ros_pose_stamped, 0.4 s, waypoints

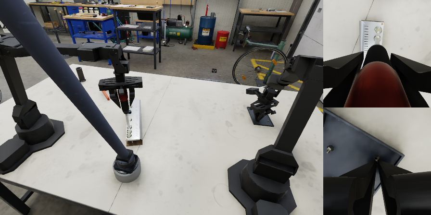R 434 -529 15, 2 2 -100, -62 78 0, 2. L 151 56 195, -1 -2 -100, -39 92 -1, 34. Camera -310 -211 571, 77 20 -60, 26 -97 1
right_pose: {position: {x: 0.4343, y: -0.5290, z: 0.0152}, orientation: {x: -0.328, y: 0.944, z: 0.005, w: 0.015}}
right_gripper: {position: 0.0021}
left_pose: {position: {x: 0.1513, y: 0.0563, z: 0.1954}, orientation: {x: 0.200, y: -0.980, z: 0.007, w: 0.005}}
left_gripper: {position: 0.0345}

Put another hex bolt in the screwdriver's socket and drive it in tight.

right_pose: {position: {x: 0.4339, y: -0.5290, z: 0.0159}, orientation: {x: -0.328, y: 0.945, z: 0.006, w: 0.014}}
right_gripper: {position: 0.0000}
left_pose: {position: {x: 0.1518, y: 0.0566, z: 0.1976}, orientation: {x: 0.201, y: -0.980, z: 0.007, w: 0.005}}
left_gripper: {position: 0.0235}
